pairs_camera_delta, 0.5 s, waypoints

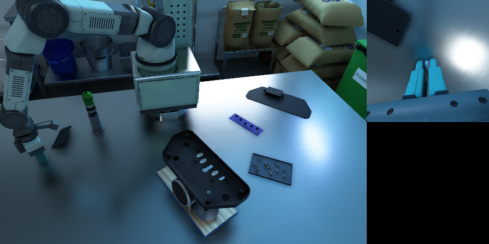R -521 135 921, -1 72 69, 65 53 -54, 11. Camera 1517, 2 -72 -69

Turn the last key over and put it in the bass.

position x=+1 y=-8 z=-8 rotation rx=+0.0 ry=-1.2 rz=-1.2 grip=-11
